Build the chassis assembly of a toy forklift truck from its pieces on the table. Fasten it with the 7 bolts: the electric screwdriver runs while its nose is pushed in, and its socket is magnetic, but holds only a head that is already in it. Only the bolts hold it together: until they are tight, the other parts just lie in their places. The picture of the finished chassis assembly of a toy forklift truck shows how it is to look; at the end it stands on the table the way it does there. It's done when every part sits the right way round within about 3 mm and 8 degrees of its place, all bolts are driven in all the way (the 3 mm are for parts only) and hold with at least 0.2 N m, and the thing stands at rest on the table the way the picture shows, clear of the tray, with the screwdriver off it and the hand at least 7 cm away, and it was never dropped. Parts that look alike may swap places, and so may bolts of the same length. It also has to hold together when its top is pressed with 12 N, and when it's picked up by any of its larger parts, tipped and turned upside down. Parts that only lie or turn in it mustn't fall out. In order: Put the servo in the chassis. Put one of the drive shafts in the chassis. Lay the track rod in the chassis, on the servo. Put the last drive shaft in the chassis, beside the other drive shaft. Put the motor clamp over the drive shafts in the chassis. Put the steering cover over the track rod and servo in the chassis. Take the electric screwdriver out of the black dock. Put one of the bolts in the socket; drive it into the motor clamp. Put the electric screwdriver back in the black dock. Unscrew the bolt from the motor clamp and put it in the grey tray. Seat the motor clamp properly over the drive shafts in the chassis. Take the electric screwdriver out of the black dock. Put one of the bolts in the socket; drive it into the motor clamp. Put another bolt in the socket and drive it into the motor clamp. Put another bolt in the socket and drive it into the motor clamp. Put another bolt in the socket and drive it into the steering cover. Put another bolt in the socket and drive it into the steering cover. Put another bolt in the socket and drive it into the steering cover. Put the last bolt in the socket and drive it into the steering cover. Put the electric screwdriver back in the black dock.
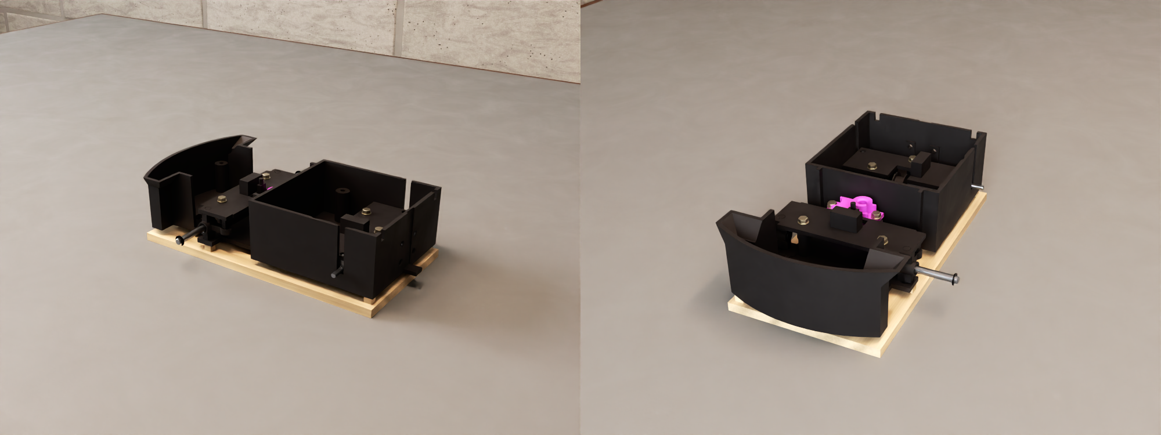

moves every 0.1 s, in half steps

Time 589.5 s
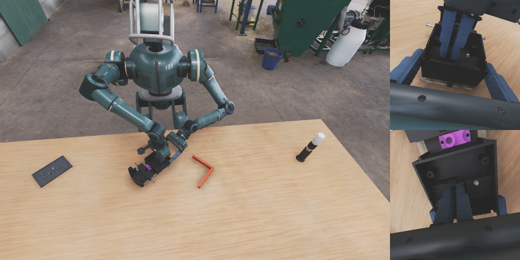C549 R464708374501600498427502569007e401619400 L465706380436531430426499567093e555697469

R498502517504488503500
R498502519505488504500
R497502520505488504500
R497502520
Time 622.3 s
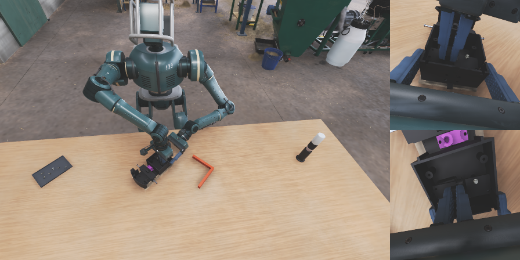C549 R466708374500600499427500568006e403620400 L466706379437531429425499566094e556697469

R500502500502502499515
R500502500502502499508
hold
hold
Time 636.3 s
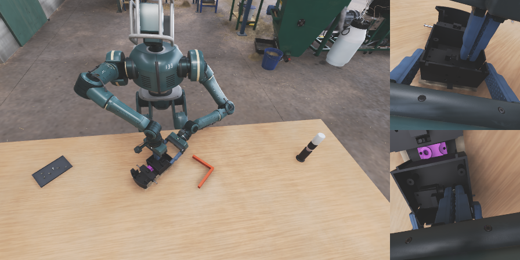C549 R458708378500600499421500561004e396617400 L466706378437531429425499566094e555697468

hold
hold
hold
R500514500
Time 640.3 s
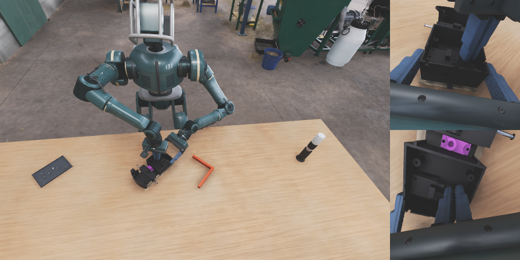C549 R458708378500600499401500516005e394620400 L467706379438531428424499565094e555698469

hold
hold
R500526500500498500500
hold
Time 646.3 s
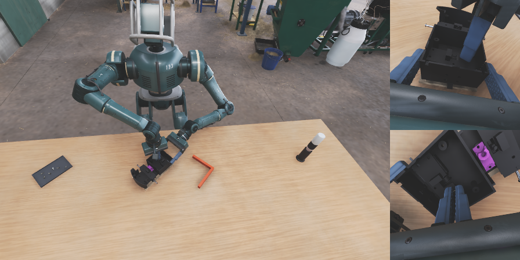C549 R459708377502600500410502457004e392623399 L467706379438531428424500565093e555699469

R470532486
hold
hold
hold
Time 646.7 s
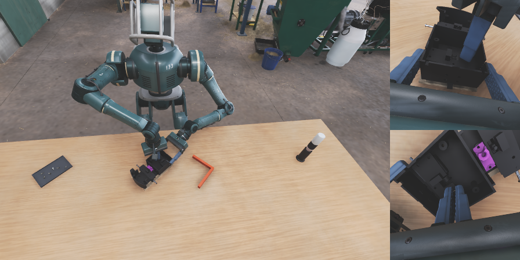C549 R458708377503600500410502457004e391623399 L466706378438531428424500565093e554699468

hold
hold
hold
R470532486497502511500
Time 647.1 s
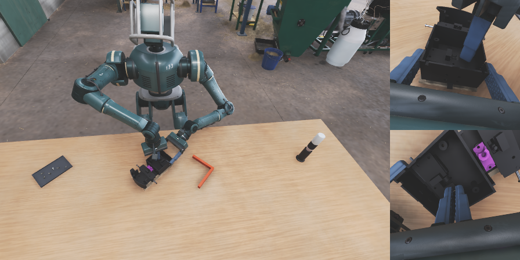C549 R458708377503600500410502457004e391623399 L466706378438531428424500565093e554699468

R470534486
R469534487
R468534485
hold
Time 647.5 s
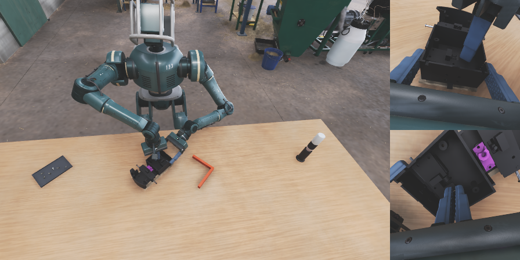C549 R458708377503600499410502457004e391623399 L466706378438531428424500565093e554699468

R465534484
hold
hold
hold
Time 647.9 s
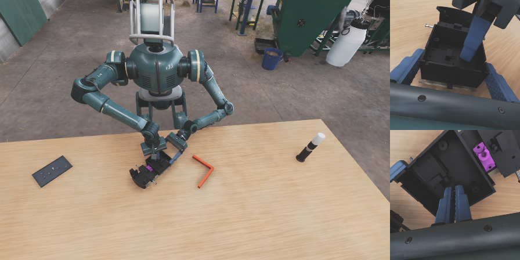C549 R457708377503600499410502457004e391623399 L466706378438531428424500565093e554699468

hold
hold
hold
hold
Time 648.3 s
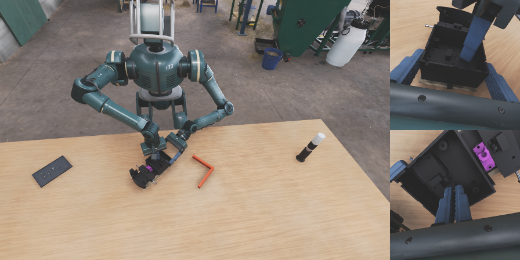C549 R457708377503600499410502457004e390623399 L466706378438531428424500565093e554699468

R468534485497496513500
R468534485497490513500
R468534485497486511500
R468534485497484511500
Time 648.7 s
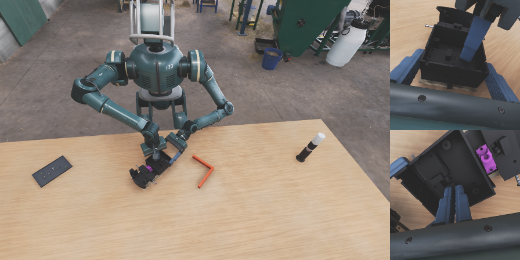C549 R457708377503600499414502450004e390623399 L466706378438531428424500565093e554699468

R468534485497484513500
R468534485497484513500
R468534485497484513500
R468534485497484513500
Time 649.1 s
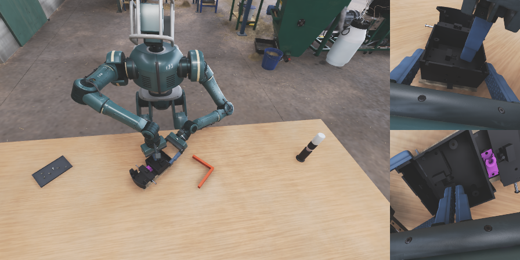C549 R457708377502600499421501439004e390624399 L466706378438531428424500565093e554699468

R468534485497490511500
hold
hold
hold
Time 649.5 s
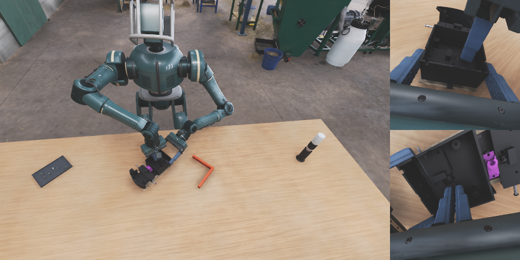C549 R457708377503600499423502437004e390624399 L465706378438531428424500565093e554699468

hold
R468534485497500513500
R468534485497494513500
R468534485497486513500
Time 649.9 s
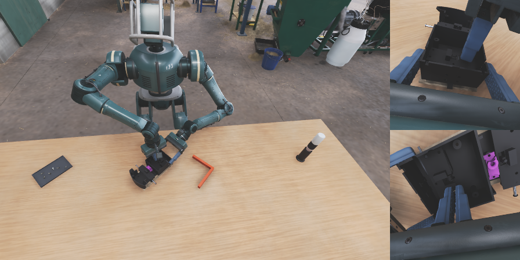C549 R457708377502600499424501435004e390624399 L465706378438531428424500565093e554699468

R468534485497482511500
R468534485497482511500
R468534485497482511500
R468534485497482513500
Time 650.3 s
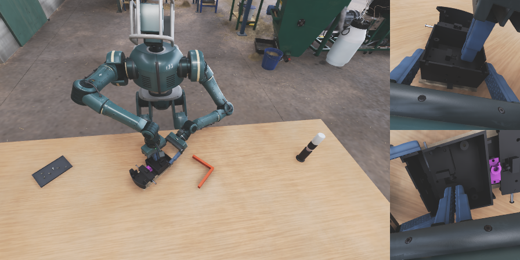C549 R457708377503600499434501425005e390624398 L465706378438531428424500565093e554699468

R469534487497480513500
R469534487497482511500
R469534487498488510500
hold
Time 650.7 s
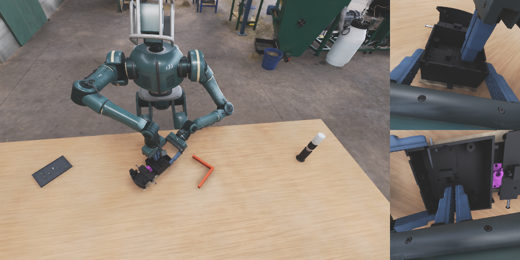C549 R457708377503600499443501418005e389625398 L465706378438531428424500565093e554699468

hold
hold
hold
hold
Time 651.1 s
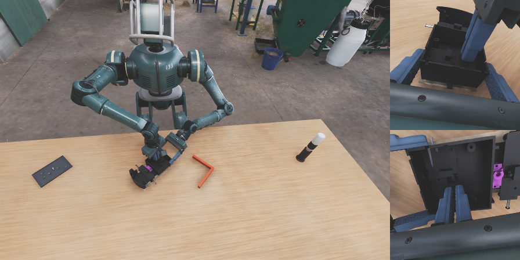C549 R457708377503600499443501418005e389625398 L465706378438531428424500565093e554699468

hold
R469534487497502513500
hold
hold
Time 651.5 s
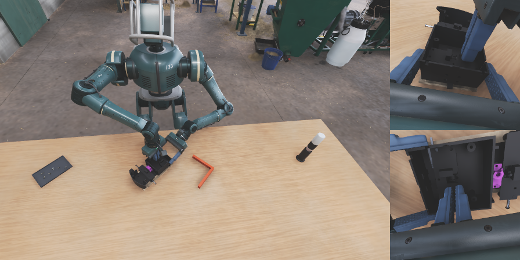C549 R457708377502600499443501418005e389625398 L465706378438531428424500565093e554699468

hold
hold
hold
hold
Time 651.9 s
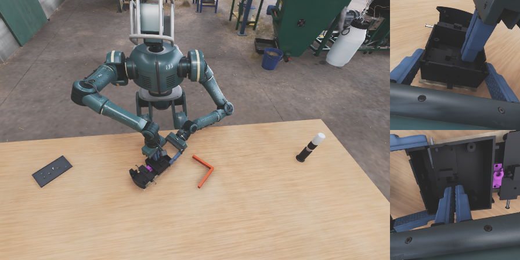C549 R457708377502600499443501418005e389625398 L465706378438531428424500565093e554699468

hold
hold
hold
hold
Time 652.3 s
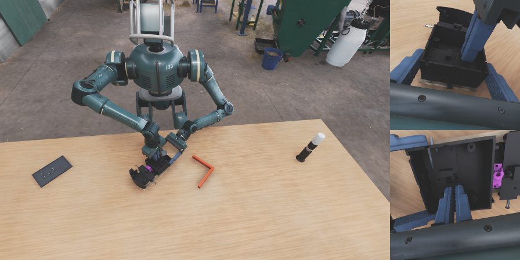C549 R457708377502600499443501418005e390625398 L465706378438531428424500565093e554699468

hold
hold
hold
hold
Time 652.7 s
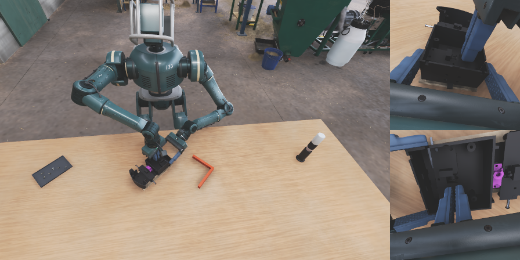C549 R457708377502600499443501418005e390625398 L465706378438531428424500565093e554699468

hold
hold
hold
hold
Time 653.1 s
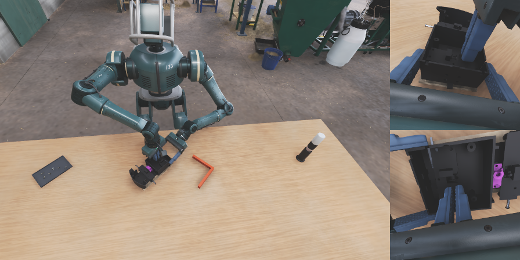C549 R457708377502600499443501418005e390625398 L465706378438531428424500565093e554699468

hold
hold
hold
R470532486
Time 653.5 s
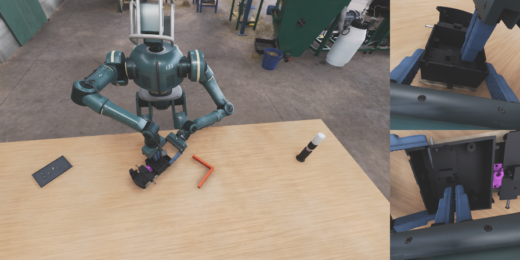C549 R457708377502600499443501418005e390625398 L465706378438531428424500565093e554699468

R473528487498502510500
R474522489499502507500
R479518490
R483512493499502507500
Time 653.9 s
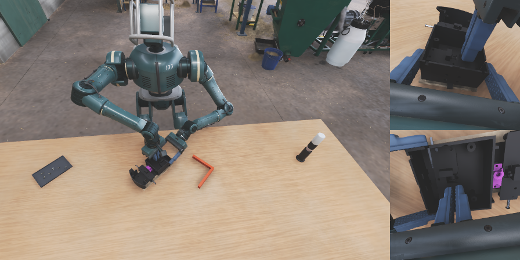C549 R457708377502600500443502418005e389625398 L465706378438531428424500565093e554699468

R486508494498502505500
R489504497
R495502498
R500502500499500503500
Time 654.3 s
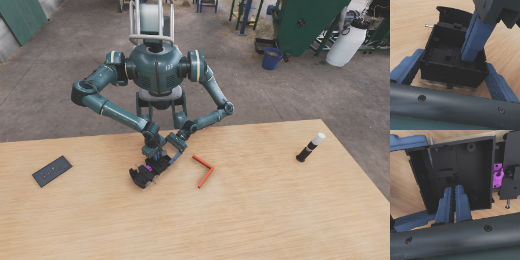C549 R457708377502600500442501418005e390625398 L465706378437531429425499566093e554699468

R504502503
R505500502e512492501
R504500503
hold
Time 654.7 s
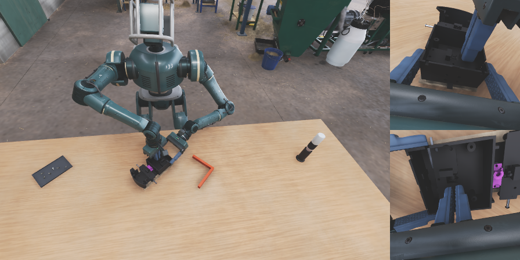C549 R458708378501600500442501418005e391624399 L466706379437531429425499566093e555698468

hold
hold
hold
hold
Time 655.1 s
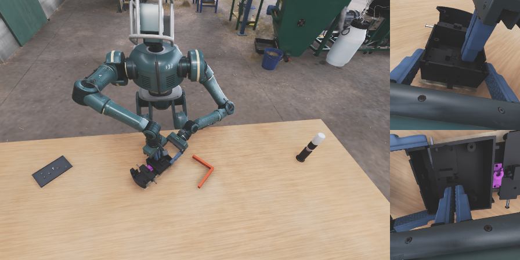C549 R458708378501600500442501418005e391624399 L466706379437531429425499566093e555698468

hold
hold
R500500500501500502515
R500500500501500502506
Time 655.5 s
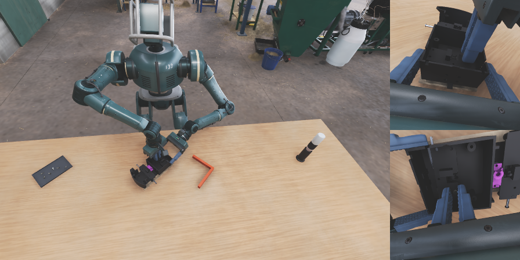C549 R458708378501600500443500418015e392624398 L466706379437531429425500566093e555697468

hold
hold
hold
hold
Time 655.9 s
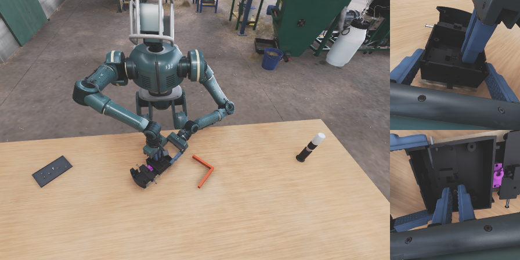C549 R458708378500600500443500418011e392624398 L466706379437531429425500566093e555697468

R500500500500512500500
R498498501500534500500
R498498501500558500500
R500500500500578500500
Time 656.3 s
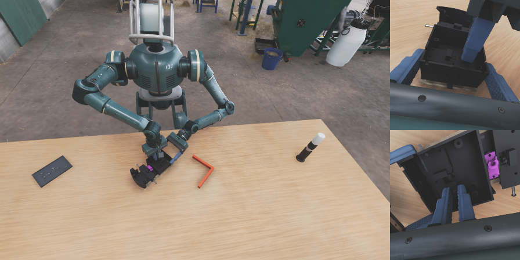C549 R458707378500600500420500440011e392623399 L466706379437531429425500566093e555697468

R500502500500588500500
R500500500500590500500
R500500500500592500500
R502500499500592500500e514480506
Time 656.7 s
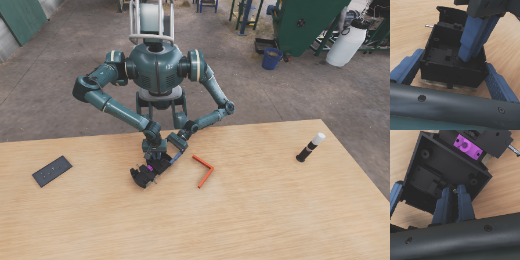C549 R458707378501600500400501504011e393620399 L466706379437531429425500566093e555697468

R500500500500584500500
R500500500500570500500
R499500503500546500500
R500500500500520500500
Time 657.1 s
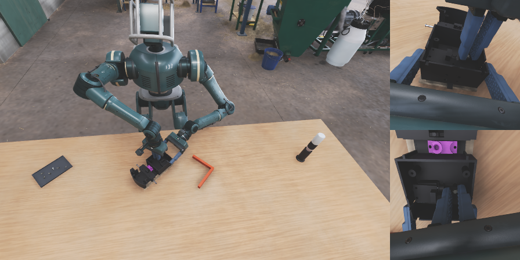C549 R458707378500600500411501546011e395617400 L466706378437531429425500566093e555697468

hold
R500500500500500500500
hold
R500500500
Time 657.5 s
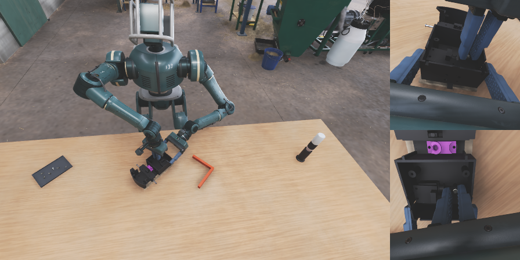C549 R458707378500600500412501547011e395617401 L466706378437531429425500566093e555697468

hold
hold
hold
hold
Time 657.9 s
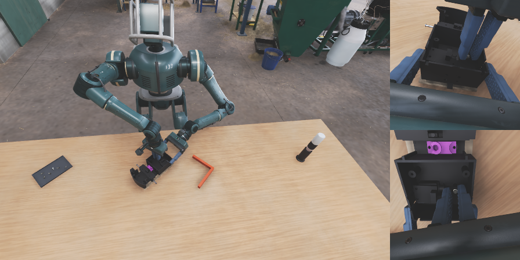C549 R458707378501600500412501547011e395617401 L466706378437531429425500566093e555697468

hold
hold
hold
hold
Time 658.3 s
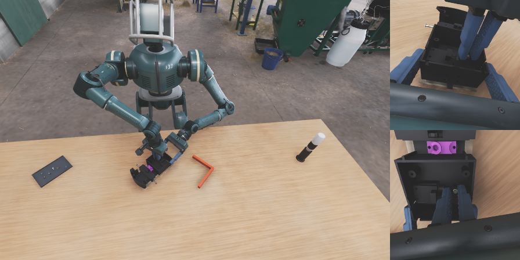C549 R458707378501600500412501547011e395617401 L466706378437531429425500566093e555697468

R500500500500500500489
hold
hold
hold
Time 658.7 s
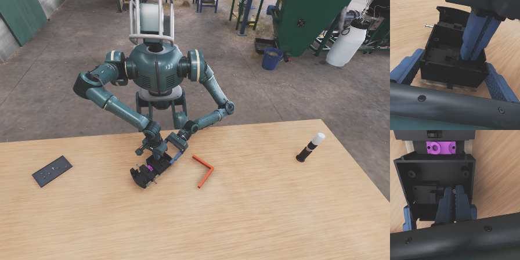C549 R458707378500600500412500547005e395617401 L466706378437531429425500566093e555697468

hold
hold
hold
hold
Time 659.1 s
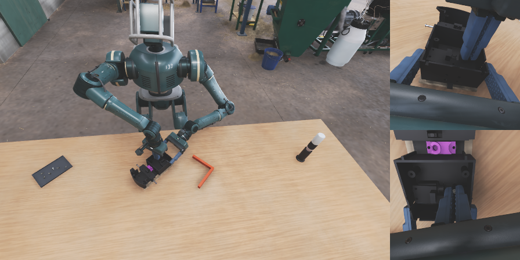C549 R458707378500600500411500547004e395617400 L466706378437531429425500566093e555697468

hold
hold
hold
R500504500
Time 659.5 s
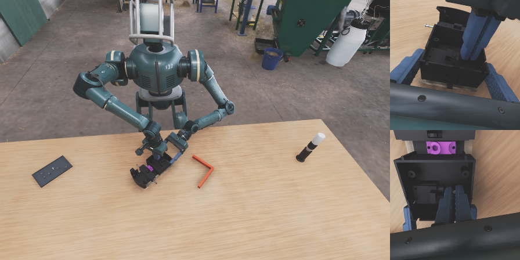C549 R458707378500600500411501547004e395617400 L466706378437531429425500566093e555697468

R500508500
R500512500
R498514501
R498518501
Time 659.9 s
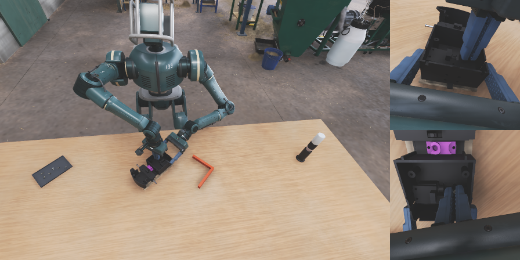C549 R458708378501600499411501547005e395617400 L466706378437531429425500566093e555697468

R499522503
R499526503
R497528504
R497532504
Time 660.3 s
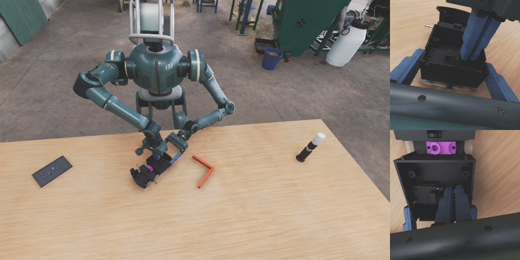C549 R458708378501600499412501547005e395617400 L466706378437531429425500566093e555697468

R496536502
R496538502
R495542503
R495546503
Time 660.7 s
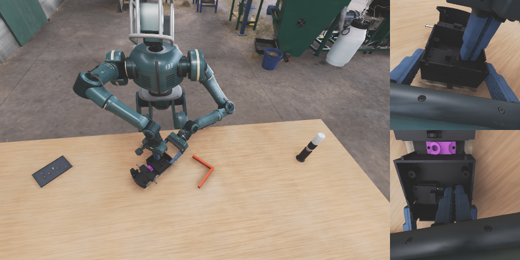C549 R458708378502600499412502547005e395617400 L466706379437531429425500566093e555697468

R495550503
hold
hold
hold
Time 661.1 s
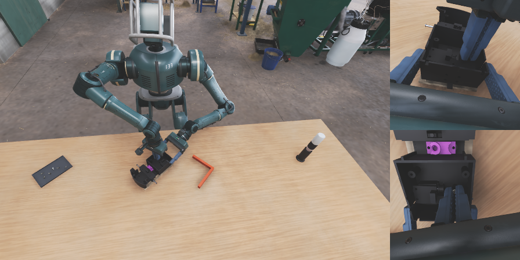C549 R458708378502600499412502547005e395617400 L466706379437531429425500566093e555697468

hold
hold
hold
R495550503504494503500
